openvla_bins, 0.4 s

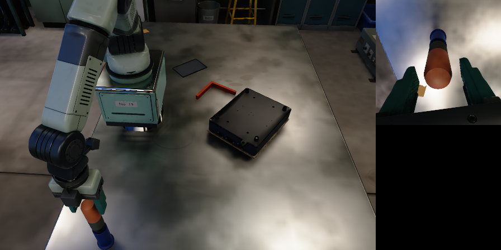R -238 194 693, 1 70 71, 100 5 -6, 58. Camera 831, -1 -71 -71

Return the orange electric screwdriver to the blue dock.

128 98 99 128 128 128 157
